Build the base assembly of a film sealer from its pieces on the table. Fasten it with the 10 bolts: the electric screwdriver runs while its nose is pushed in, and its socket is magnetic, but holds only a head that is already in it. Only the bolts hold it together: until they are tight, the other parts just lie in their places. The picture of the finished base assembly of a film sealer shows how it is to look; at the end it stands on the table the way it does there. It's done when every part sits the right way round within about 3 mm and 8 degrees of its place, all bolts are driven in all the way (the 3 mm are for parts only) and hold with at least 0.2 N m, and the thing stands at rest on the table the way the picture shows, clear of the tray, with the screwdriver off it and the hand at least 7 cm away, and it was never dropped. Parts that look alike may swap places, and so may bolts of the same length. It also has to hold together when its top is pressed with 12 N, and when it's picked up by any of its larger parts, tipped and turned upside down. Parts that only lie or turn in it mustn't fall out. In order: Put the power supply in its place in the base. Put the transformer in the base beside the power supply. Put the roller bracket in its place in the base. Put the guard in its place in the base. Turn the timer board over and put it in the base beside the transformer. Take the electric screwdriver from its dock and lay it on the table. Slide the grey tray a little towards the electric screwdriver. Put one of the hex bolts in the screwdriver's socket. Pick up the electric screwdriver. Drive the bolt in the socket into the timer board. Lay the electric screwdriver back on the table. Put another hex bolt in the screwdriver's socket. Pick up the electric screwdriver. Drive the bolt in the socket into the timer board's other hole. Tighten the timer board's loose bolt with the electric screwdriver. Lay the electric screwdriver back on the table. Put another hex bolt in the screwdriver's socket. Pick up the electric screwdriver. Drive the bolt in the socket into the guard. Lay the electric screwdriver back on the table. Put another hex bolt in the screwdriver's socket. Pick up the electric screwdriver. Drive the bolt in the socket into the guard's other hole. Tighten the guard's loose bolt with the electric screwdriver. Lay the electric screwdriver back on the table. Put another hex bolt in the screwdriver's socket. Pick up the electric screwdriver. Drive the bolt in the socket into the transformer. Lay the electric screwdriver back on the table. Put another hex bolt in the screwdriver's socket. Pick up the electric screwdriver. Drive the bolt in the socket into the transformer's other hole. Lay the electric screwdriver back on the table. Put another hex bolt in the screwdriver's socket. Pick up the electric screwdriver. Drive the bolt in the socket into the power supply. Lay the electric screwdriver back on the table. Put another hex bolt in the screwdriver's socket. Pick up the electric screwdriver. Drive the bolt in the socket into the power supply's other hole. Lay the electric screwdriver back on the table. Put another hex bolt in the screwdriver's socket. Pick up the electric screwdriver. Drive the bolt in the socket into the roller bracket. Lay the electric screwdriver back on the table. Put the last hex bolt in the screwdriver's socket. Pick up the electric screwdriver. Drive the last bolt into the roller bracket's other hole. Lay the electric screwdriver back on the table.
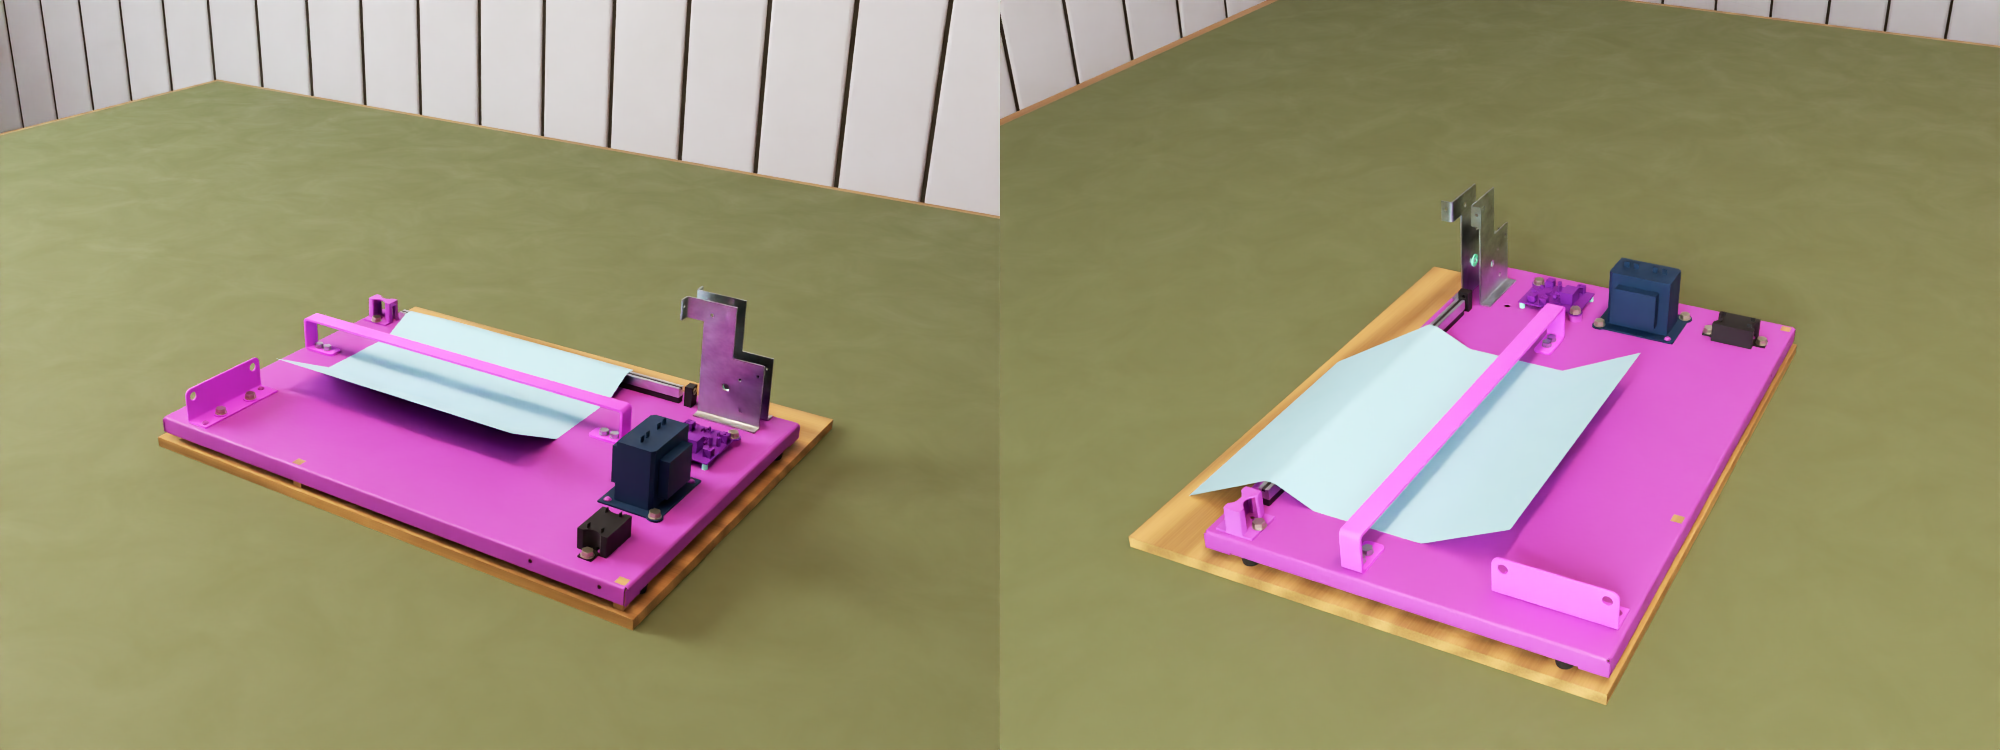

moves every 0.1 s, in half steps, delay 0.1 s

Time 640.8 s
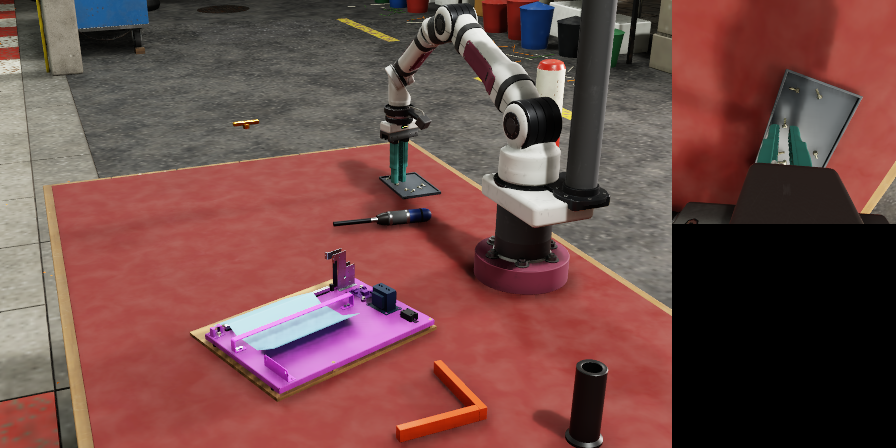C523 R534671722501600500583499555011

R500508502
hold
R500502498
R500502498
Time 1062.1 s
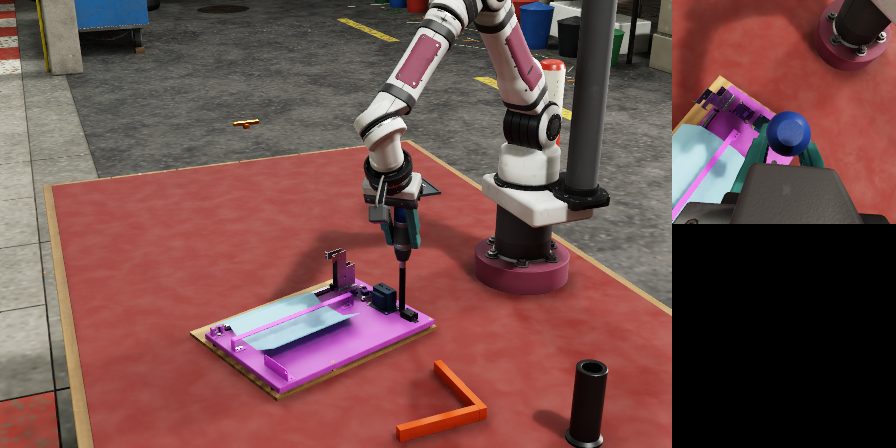C523 R525637559517588544593500464030

hold
R502500498
R502500498
R502500500
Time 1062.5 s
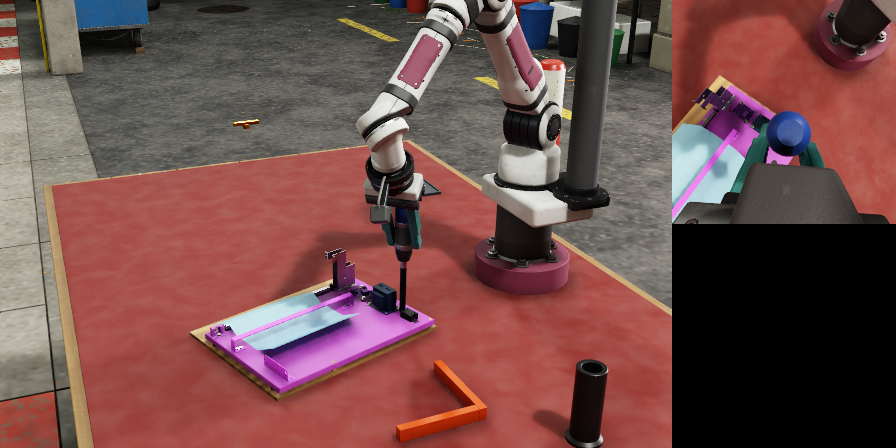C523 R526637558517588544593500464030

R502498502
hold
R500498502500500498500
hold
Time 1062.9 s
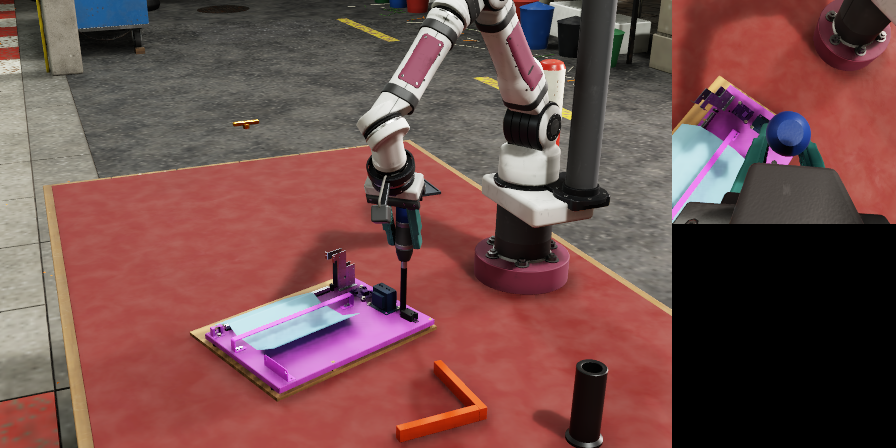C523 R526637559517588544593500464030

R498498502
hold
R498500502
hold
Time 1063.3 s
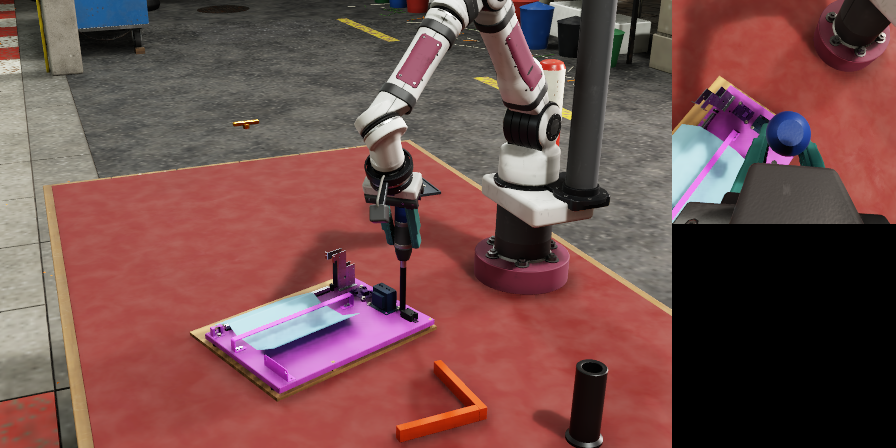C523 R525637559518588544593499464030

hold
hold
R500500500
hold
R500500498
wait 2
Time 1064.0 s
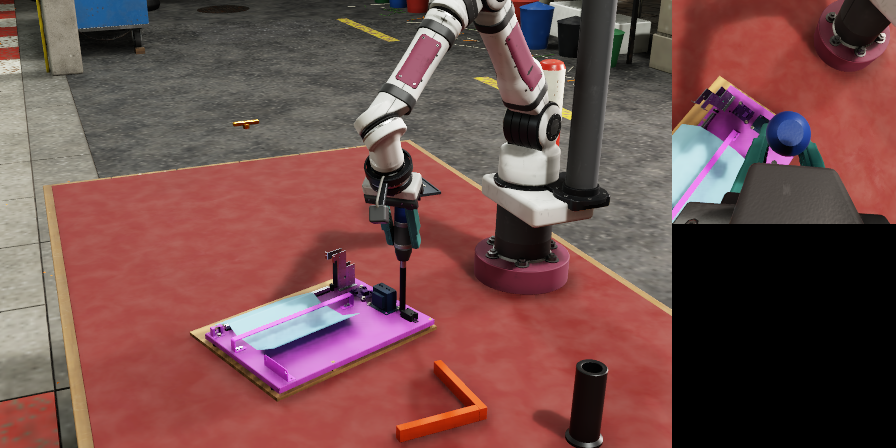C523 R525637559517588544593499464030

R502500500
hold
hold
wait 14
R502498500
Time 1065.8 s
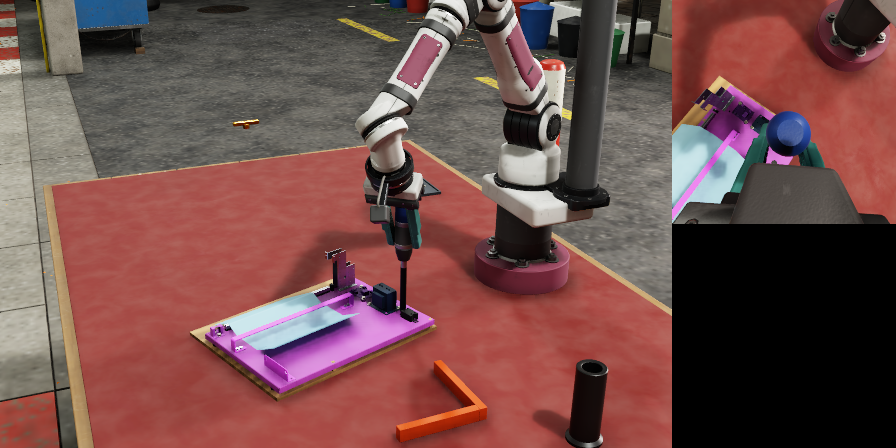C523 R526637559517588544593499464030

hold
R502496500
R502498500
hold
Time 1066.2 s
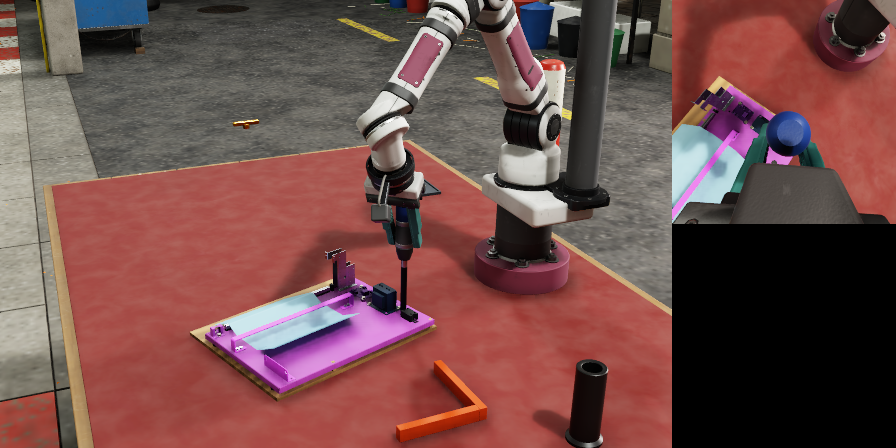C523 R526637559517588544593500464030

R500502500
hold
hold
hold
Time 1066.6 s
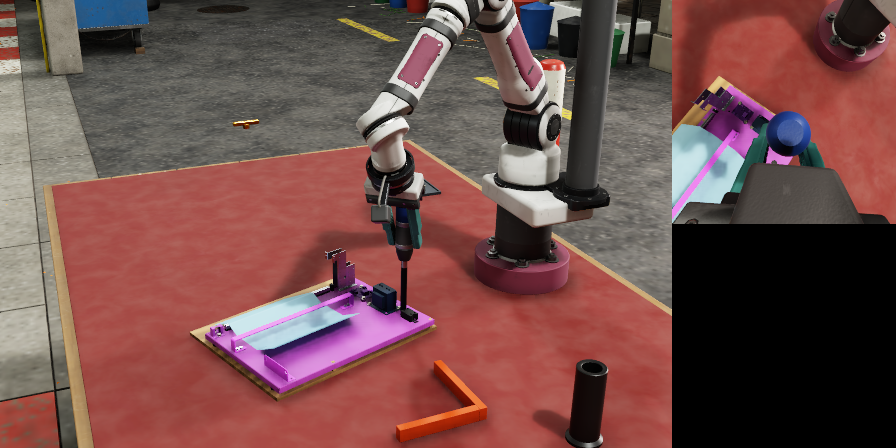C523 R526637559517588544593500464030

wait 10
R500500502
hold
R498498502
R498498502
R498498502
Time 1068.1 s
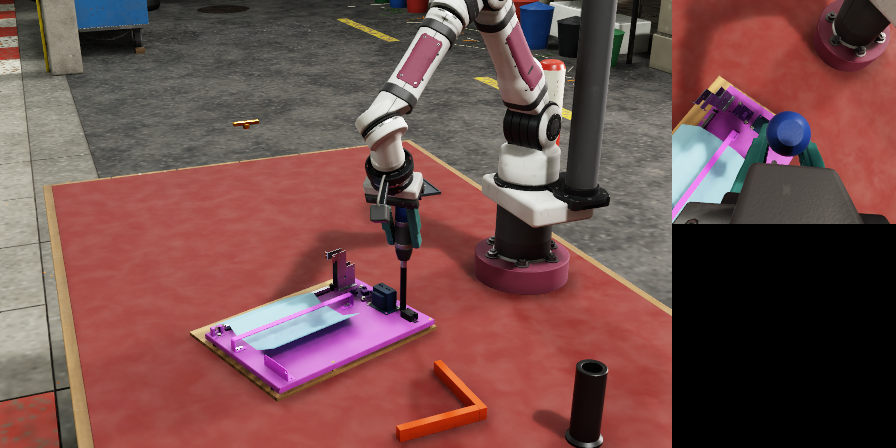C523 R526637559518588543593499464030

R496500501
R496500499
R498500498
hold
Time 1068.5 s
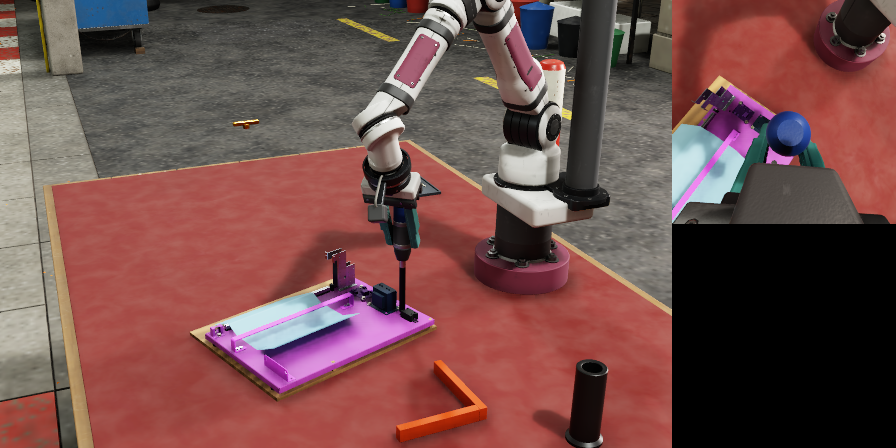C523 R525637559518588544593499464030

R500500498
R502500498
hold
R504500501
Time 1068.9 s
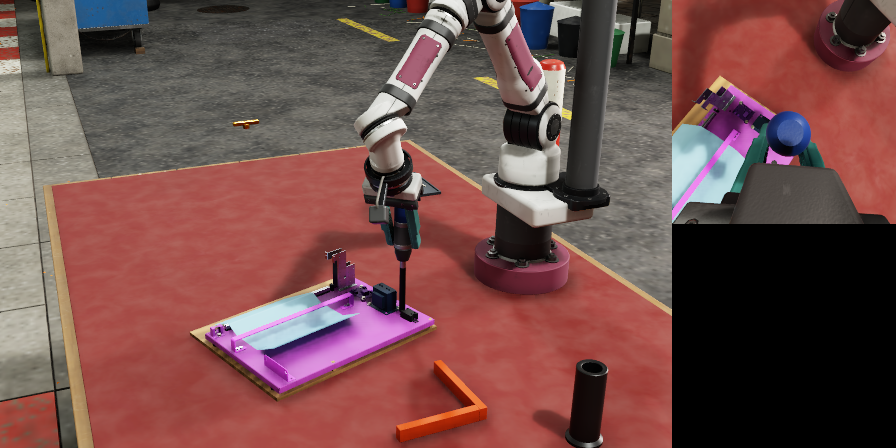C523 R525637559517588544593500464030

R504500501
hold
R504500501
hold
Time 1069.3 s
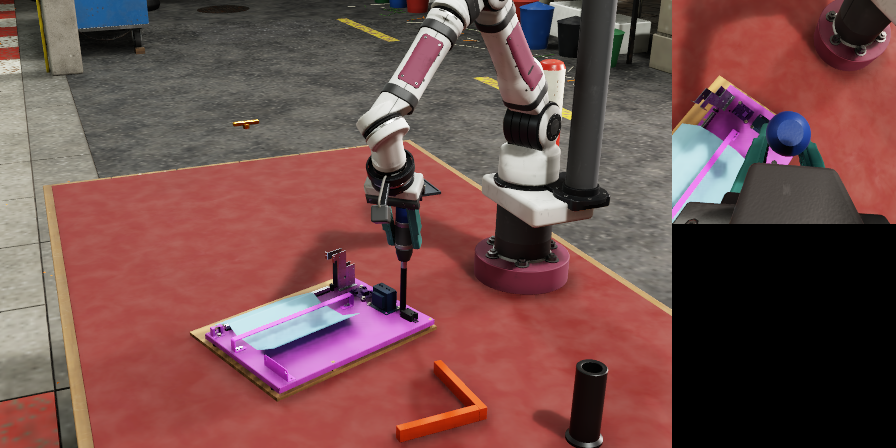C523 R526637559517588544593500464030

R502500502
R500500502
R498500502
R498500502
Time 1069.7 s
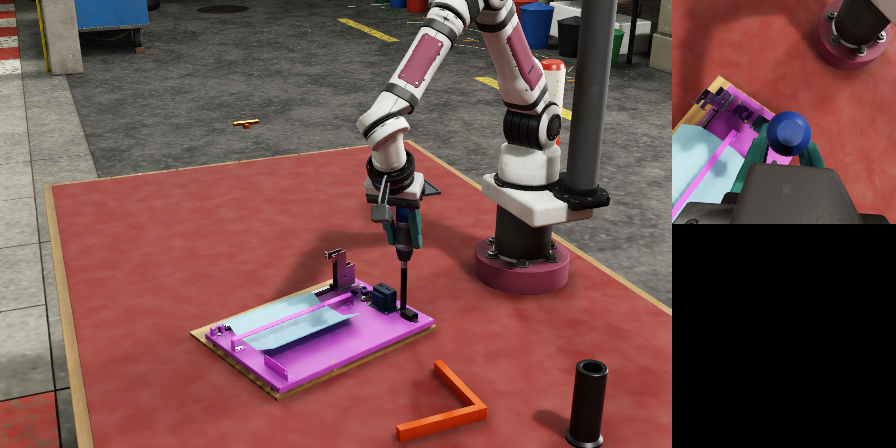C523 R526637559517588544593499464030

R498500502
hold
hold
R502500500
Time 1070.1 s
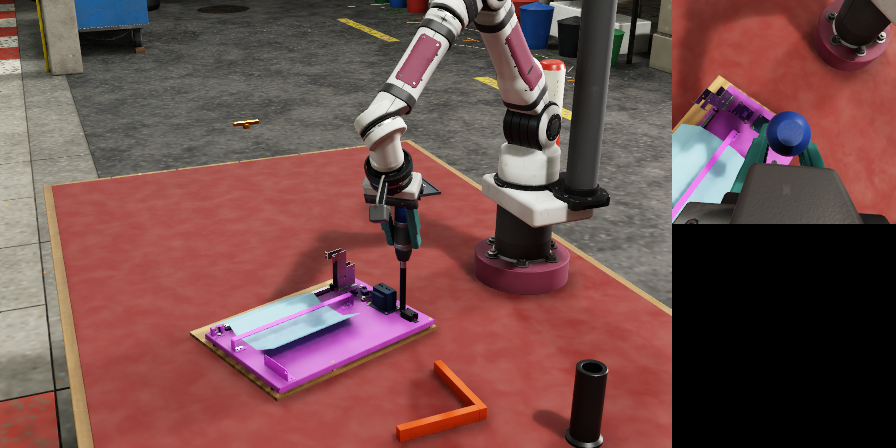C523 R525637559518588543593499464030

hold
hold
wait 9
R500498500
R500496500
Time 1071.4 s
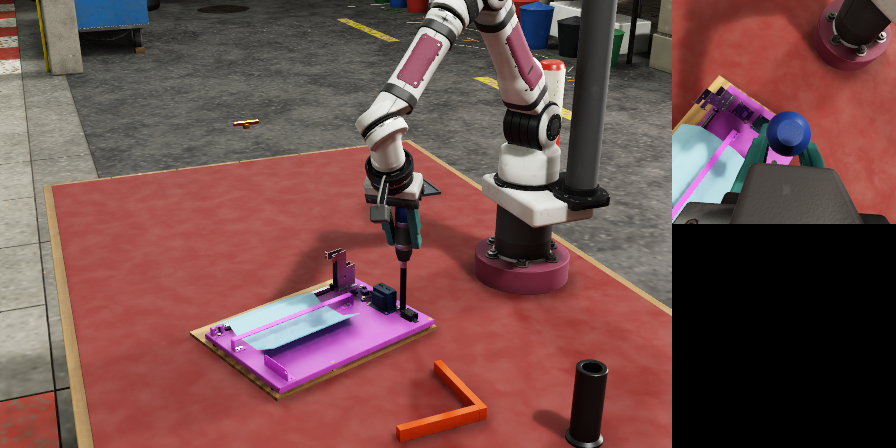C523 R526637559517588544593499464030

R498496498
hold
R498498498
R498500498
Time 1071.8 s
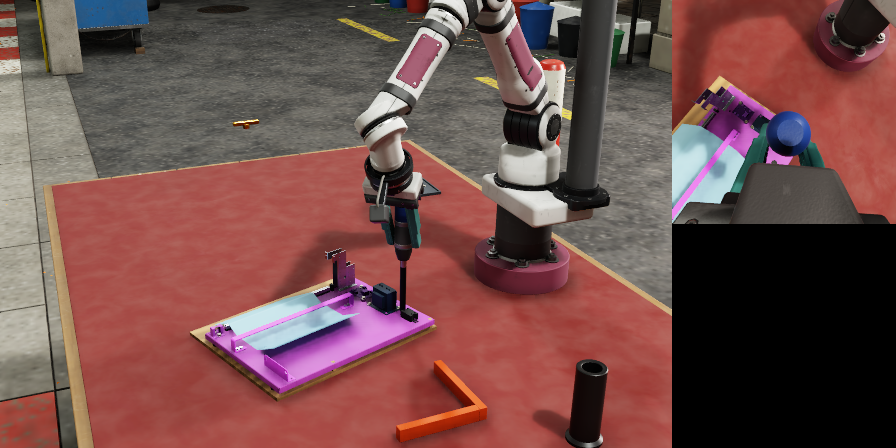C523 R525636559517588544593499464030

hold
R500502500
hold
hold
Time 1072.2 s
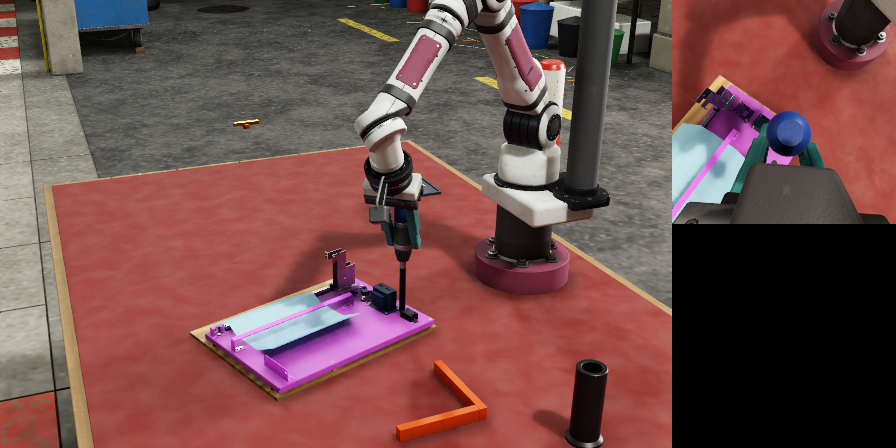C523 R525637558517588544593499464030

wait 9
R502500500
R504500501
R502500502
R502500502
R502500502
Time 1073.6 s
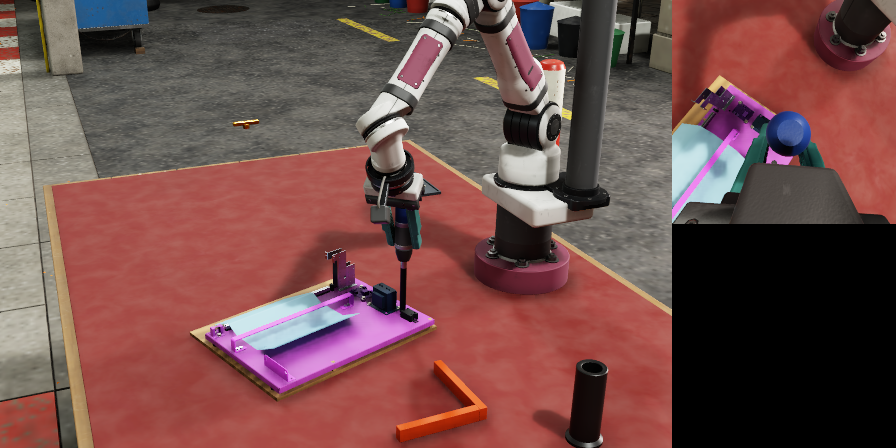C523 R526637559517588544593500464030

R504500503
hold
R501500504
R499500504
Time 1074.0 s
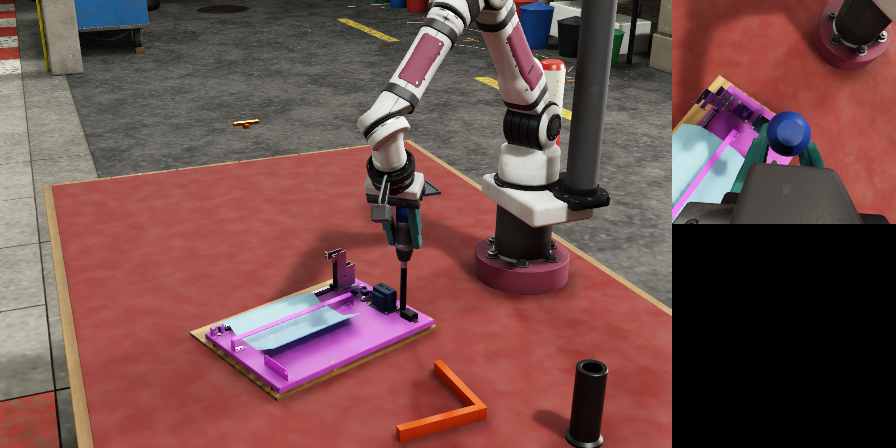C523 R526637559517589543593500465030

hold
R498500502
R498500500
hold
